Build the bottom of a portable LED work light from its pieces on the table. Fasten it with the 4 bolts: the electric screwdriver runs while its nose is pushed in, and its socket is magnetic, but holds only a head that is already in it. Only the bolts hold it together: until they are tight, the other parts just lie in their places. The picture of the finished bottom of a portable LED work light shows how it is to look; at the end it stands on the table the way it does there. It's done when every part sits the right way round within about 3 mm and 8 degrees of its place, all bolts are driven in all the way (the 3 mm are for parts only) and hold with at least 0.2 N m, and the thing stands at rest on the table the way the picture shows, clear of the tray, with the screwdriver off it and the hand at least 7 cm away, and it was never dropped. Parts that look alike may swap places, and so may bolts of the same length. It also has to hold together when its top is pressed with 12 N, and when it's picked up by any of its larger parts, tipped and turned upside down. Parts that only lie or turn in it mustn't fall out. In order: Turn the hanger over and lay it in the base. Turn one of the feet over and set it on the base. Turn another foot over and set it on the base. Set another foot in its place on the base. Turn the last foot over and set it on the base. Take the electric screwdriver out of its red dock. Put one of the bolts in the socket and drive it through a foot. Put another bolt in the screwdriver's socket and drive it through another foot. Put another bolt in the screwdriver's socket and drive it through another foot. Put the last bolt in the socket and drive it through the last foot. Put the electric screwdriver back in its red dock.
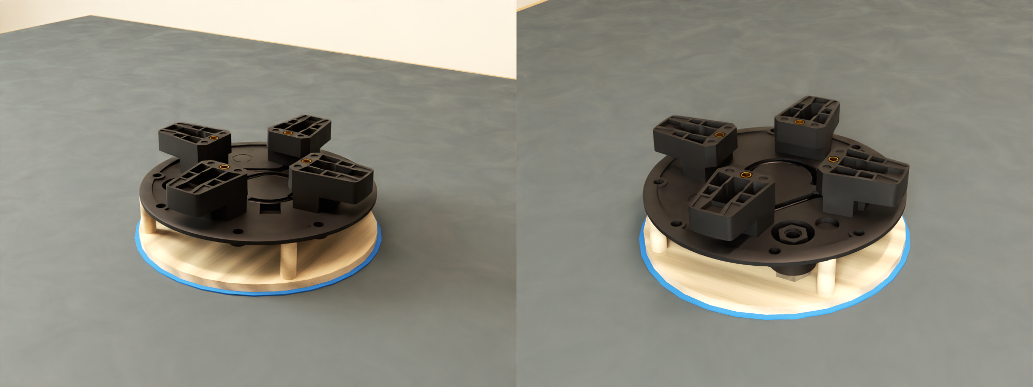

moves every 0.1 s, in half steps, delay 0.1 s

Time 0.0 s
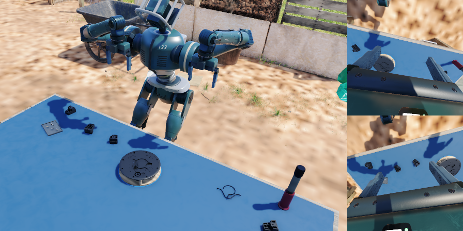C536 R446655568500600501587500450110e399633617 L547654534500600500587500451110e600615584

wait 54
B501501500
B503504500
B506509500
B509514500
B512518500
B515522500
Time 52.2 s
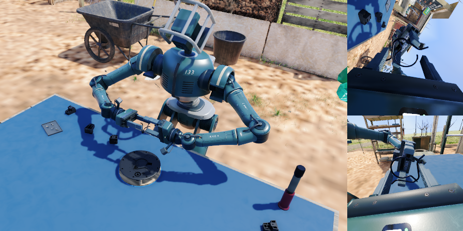C536 R485692500588498453453484413063e412698597 L484692501413500550487403478078e605675476

R483506506502500513500 L543504474495500497482
R492514493503500527500 L563510458483502493500
R502524480507498541500 L576516447472502489500
R503528474508496551500 L582524441462504486500
R500530472509494558500 L586528441459506484500
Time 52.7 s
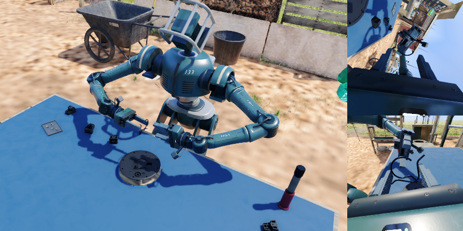C536 R483695499587516453457477413063e408691595 L498694492414510549482402489060e616669480

R500530472509492560500 L587528439460508482500
R500528472510490559500e501426429 L586528438460512482500e533472523
R497528473511490557500 L585530435460514482500
R494528474511488557500 L586530434461514483500
R496526475514486556500 L586530434462516481500
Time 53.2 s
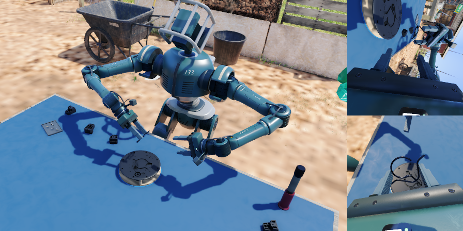C536 R483704491568563464481468407063e408672576 L521702475422542546468410528060e627661487

R496524475517484556500 L586528434462518481500
R496524475517482556500 L586528434462520481500
R495524476518480554500 L588528435463520479500
R493524475520480550500 L589526436466522479500e502488501
R495534476519480548500 L588526435466524479500
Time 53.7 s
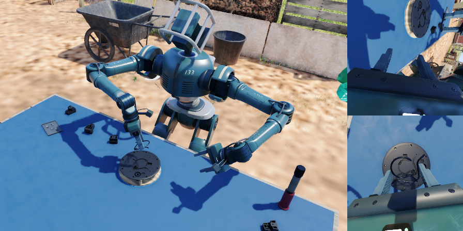C536 R482711484530594485511480403063e421658554 L546710457439570538461432562060e631660489

R496562479517484539500 L586526434467526477500
R496578486514488528500 L586526434470526476500
R498568495 L584522433472528477500
R500546500501498503500 L586522434473528475500
R500522500500500500500 L588524435473528475500e485492489
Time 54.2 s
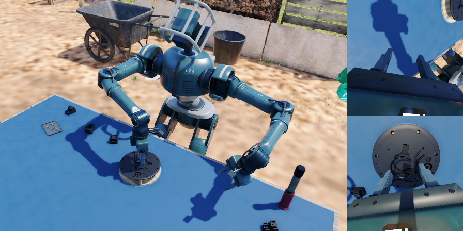C536 R481726480500600501527500404063e437658539 L570716439464589526468462587060e629658488

R502506501 L589524433475530475500
L588522430476532473500
L588522430479532472500
L590522431480530470500
L589524433483530470500
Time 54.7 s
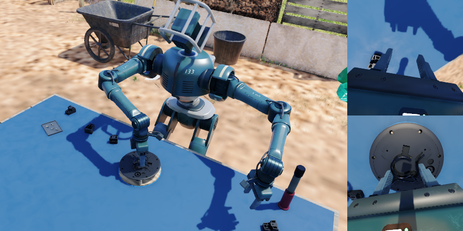C536 R480729480500600501527500404063e437660539 L595722421492599511488488598060e624657484

L585526435485530471500
L572532446487526474500
L543540469493516484500
L517538487497508494500
L503522495
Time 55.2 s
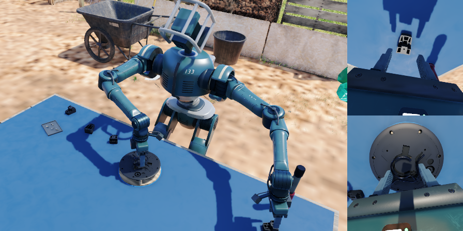C536 R481729480500600501527500404063e437660539 L616730406516599499509500600060e618661480

hold
hold
hold
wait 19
R498508499
R498518496500498500500
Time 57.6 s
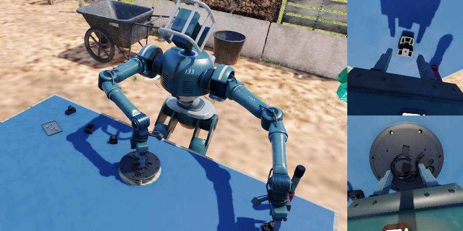C536 R480729480500600501527500404063e437660539 L616733406517599498510501599060e617662480

R498520496500496500500
R498516499
R500512500
R500510500
R500506500
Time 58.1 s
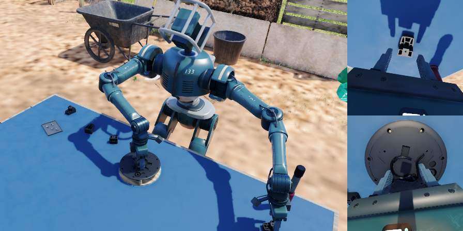C536 R480734479501600501529500404063e437662539 L616733406517599498510501599060e617662480

hold
hold
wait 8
R500500500500500500514
R500500500500500500507
hold
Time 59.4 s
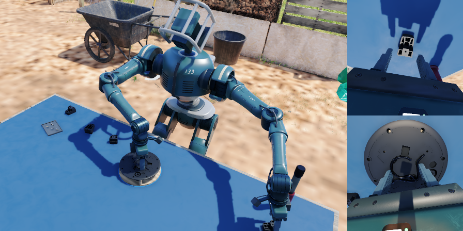C536 R480734479500600501529500404068e437663539 L616733406517599498510501599060e617662480

hold
R500498500
R500494500
R500494500
R500496500
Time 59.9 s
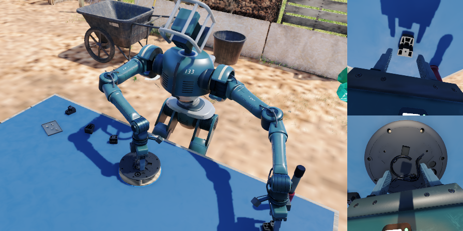C536 R480733479500600501529500404070e437662539 L616733406517599498510501599060e617662480

R500498500500500500484
hold
hold
hold
hold
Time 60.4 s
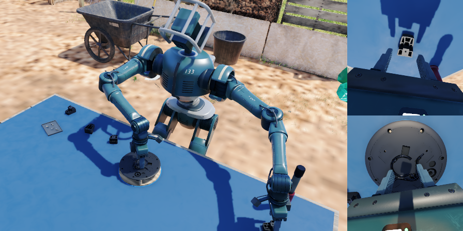C536 R480733479500600501529500404054e437662539 L616733406517599498510501599060e617662480

R500504500
R500508500
R500510500
R500508500
R500506500
hold
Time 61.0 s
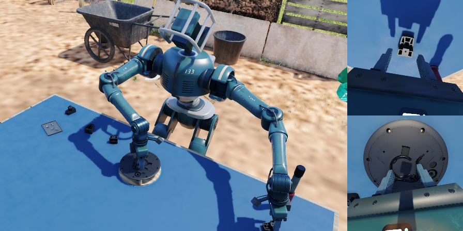C536 R480735479500600501529500404054e437663539 L616733406517599498510501599060e617662480

R500500500
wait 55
L500504500
L503516502500494500500
L506528501500490500500
L505536498
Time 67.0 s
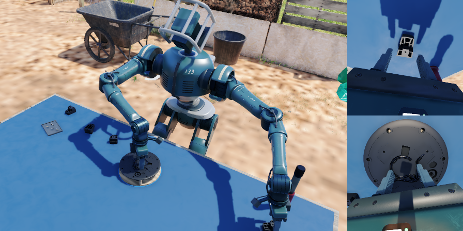C536 R480735479500600501529500404054e437663539 L616734406517599498508500600060e616662479

L504536500500498500500
L502522501
hold
hold
L500498500500500500473
hold
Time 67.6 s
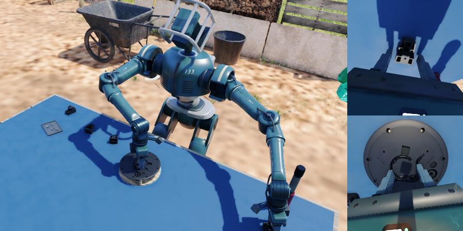C536 R480735479500600501529500404054e437663539 L617741406517599499505500600060e614666478

hold
hold
hold
hold
hold
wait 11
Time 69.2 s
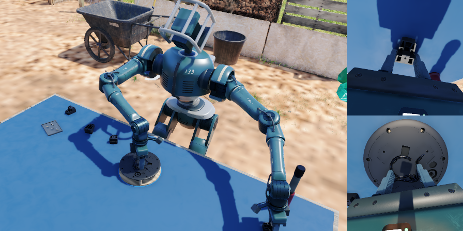C536 R480735479500600501529500404054e437663539 L617741406517599499505500600041e615666478

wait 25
R500496500 L500492500
R501488498 L500474500
R501476498 L494450506501498503500
R500464500 L476430518505496507500
R499452502 L455430534508494514500
R499444502498500499500 L433452549512492523500
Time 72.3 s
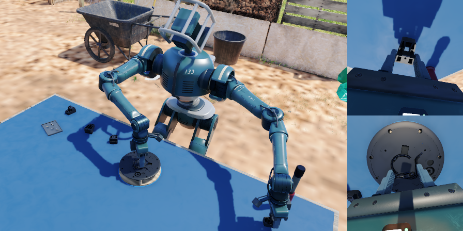C536 R480730479500600501529500404054e437660539 L615731408514599500504499600041e618661480

R501440503497500494520 L419472558515488529500
R498442508494502485500 L410480562517486530500
R495450513492504477500 L406480564517486530500
R493462517491504472500 L408478565517488530500
R492474518488502468500 L408480565520488530500e515496513
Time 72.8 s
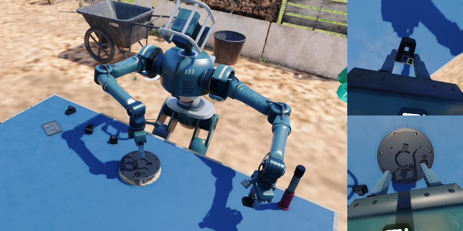C536 R480714481511599496527493404074e430654544 L593722423489599513495486599041e626659486

R492480518489502466500 L410482566522488531500
R494484519489504466500 L409482563520488530500
R494486519489504466500 L410480562521488528500
R494482519488502468500 L409478563523488529500
R494480519489502466500 L409476563523488529500
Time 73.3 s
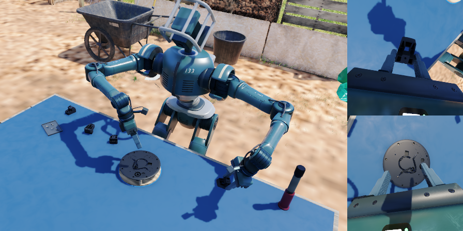C536 R478708486540590485519475405074e416660559 L569716441461588527491467594041e630659489

R494480519489502466500 L411476564523488529500
R492480518491502467500 L412474563524490527500
R492480518491502467500 L412474563524490527500
R491482520489504466500 L411476564525490528500e498502496
R492482523489502466500 L412476565525490528500
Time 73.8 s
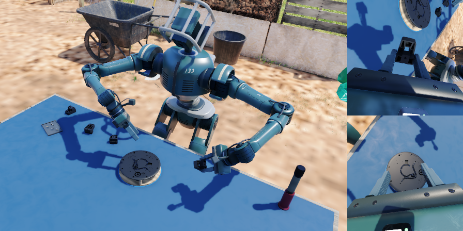C536 R476703491565572475507462408074e409669574 L544709458438568539493446584041e631661490

R490478522491502467500 L412472563525492525500
R491478520492502466500 L415472560526492526500
R491478520490502465500 L417472561526494526500
R488478521489500466500 L416472563526494526500
R488478521491500467500 L416474563526494526500e471518479
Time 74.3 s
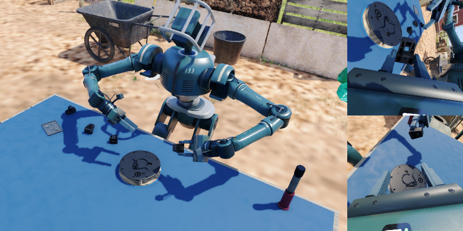C536 R473697497584544468491453412074e406678587 L521701475422540547503427568041e627664487

R491478520491502467500 L417476561525494525500
R494478519491500467500 L415474560526496524500
R502480513492500470500e505522519 L415476560526496524500
R521488500494500478500 L416480556521496519500
R532496493498500487500 L424486549515498513500
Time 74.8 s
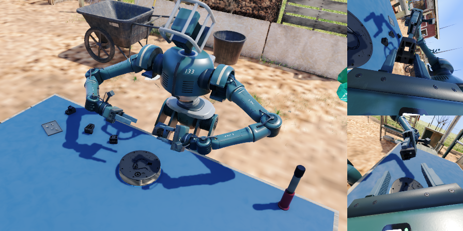C536 R471691502592515464475451416074e407686596 L497694493414509550520415549041e617672480

R528498491498500495500 L441494535
R517500494 L463498520
R508500498 L484500507
hold
hold
